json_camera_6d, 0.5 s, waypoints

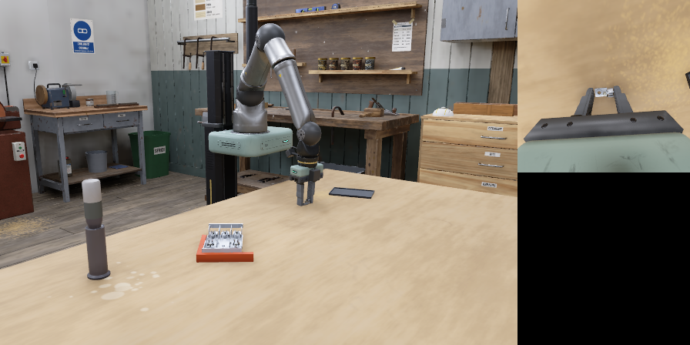R 153 92 1513, -3 97 25, 75 -15 64, 36. Base. Camera 430, 0 -98 -22
{"arm": {"position": [0.153, 0.092, 1.513], "rotation": [-0.659, -0.212, 0.722, 0.752, -0.145, 0.643], "gripper": 0.036}, "base": [0.000, 0.000, 0.000]}

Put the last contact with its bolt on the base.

{"arm": {"position": [0.153, 0.093, 1.513], "rotation": [-0.659, -0.211, 0.722, 0.751, -0.147, 0.643], "gripper": 0.031}, "base": [0.000, 0.000, 0.000]}
